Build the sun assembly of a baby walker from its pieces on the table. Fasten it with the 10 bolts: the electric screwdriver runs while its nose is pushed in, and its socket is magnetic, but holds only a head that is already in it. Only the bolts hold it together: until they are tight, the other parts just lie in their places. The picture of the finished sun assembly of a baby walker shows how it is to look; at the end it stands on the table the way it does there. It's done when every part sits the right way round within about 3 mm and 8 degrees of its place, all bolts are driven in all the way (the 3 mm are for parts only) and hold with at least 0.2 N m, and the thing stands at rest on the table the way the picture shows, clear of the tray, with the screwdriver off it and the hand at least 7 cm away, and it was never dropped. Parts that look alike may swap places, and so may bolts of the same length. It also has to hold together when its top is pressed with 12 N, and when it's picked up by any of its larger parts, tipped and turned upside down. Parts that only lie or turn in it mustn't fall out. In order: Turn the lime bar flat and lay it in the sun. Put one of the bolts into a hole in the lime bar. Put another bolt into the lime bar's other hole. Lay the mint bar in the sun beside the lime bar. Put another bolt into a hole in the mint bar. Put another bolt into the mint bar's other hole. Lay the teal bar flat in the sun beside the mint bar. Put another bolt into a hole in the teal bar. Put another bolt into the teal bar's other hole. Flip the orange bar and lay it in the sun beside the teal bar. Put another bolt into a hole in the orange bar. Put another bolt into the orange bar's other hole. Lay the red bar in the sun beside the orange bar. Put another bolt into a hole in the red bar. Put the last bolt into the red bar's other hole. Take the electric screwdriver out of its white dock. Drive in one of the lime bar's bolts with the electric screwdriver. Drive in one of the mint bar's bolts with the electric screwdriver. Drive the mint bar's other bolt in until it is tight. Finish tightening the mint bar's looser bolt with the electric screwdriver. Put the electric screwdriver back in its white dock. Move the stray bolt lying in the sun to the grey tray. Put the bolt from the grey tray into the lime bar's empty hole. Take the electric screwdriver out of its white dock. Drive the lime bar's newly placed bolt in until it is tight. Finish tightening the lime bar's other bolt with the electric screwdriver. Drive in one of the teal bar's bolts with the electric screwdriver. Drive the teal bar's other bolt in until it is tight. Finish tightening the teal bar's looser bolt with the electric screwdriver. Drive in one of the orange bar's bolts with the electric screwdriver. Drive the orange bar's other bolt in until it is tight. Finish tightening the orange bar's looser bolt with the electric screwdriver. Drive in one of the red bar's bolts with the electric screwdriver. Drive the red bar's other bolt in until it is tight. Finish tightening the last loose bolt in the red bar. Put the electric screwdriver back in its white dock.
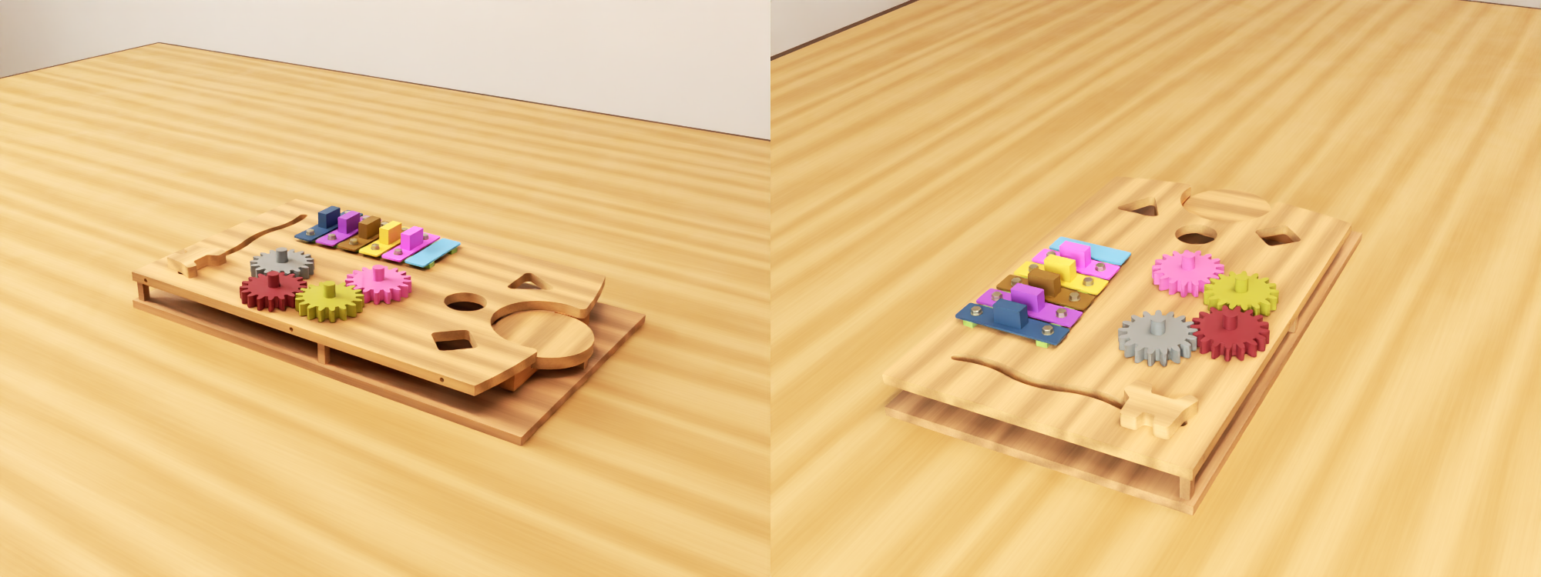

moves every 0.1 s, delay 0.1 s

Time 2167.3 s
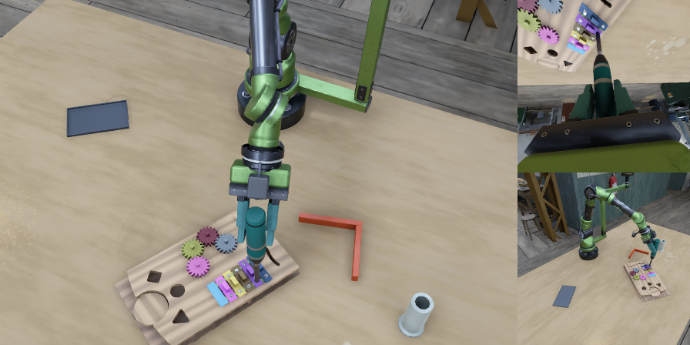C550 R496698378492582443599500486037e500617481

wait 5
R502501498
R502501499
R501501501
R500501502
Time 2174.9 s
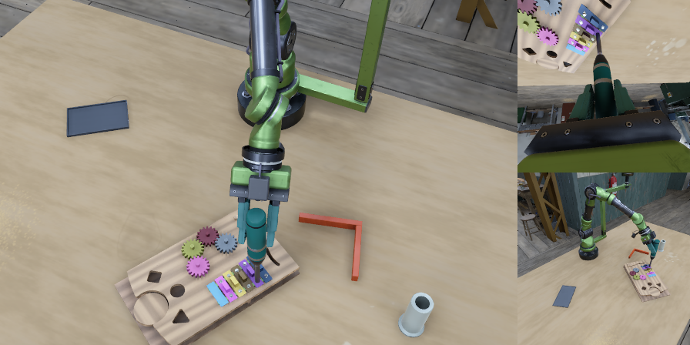C550 R496699379492581442599500486037e500617481

hold
R500506501
hold
R500506501
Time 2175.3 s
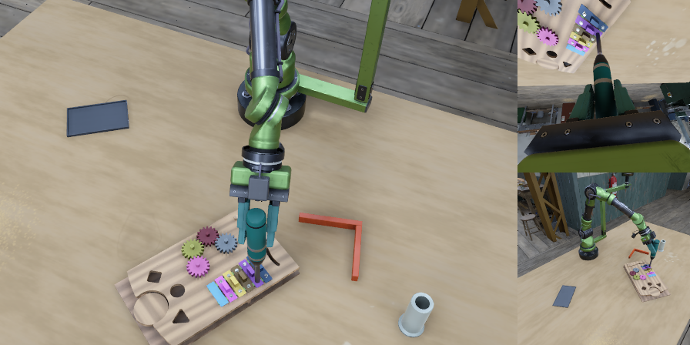C550 R496699379492581442599500486037e500617481

hold
R500503501
R500501500
R500500500
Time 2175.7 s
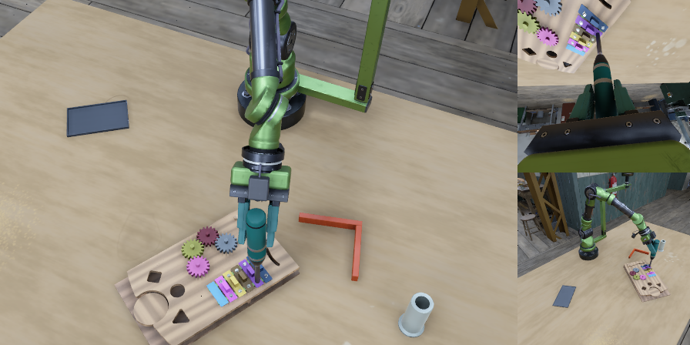C550 R496699379492581442599500486037e500617481

R500500499
hold
hold
hold
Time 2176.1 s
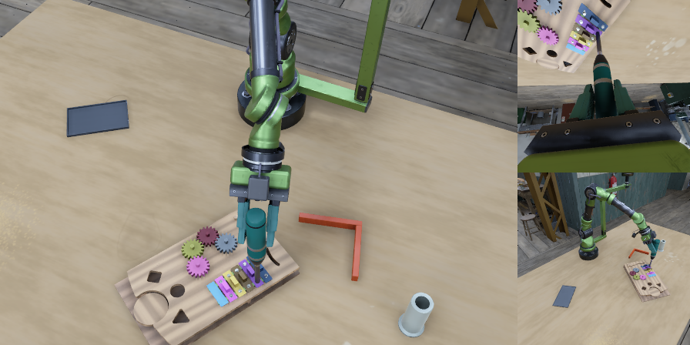C550 R496698378492582443599500486037e500617481

hold
hold
hold
hold
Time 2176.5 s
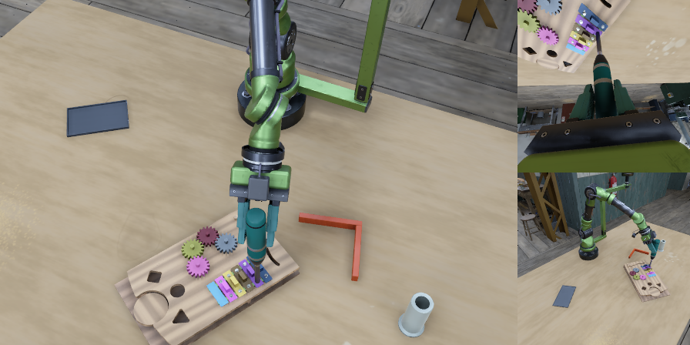C550 R496698378492582443599500486037e500617481

hold
hold
hold
hold
hold
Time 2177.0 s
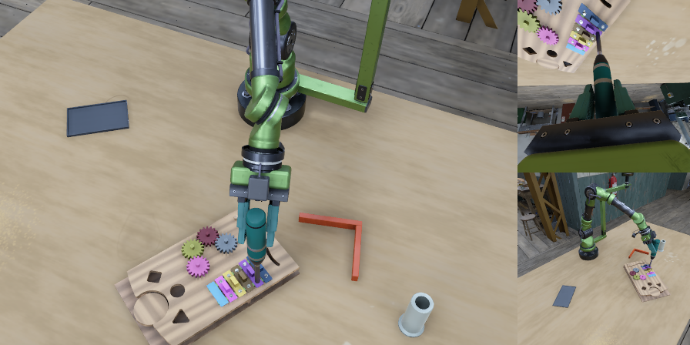C550 R496698378492582443599500486037e500617481

hold
hold
hold
hold
hold
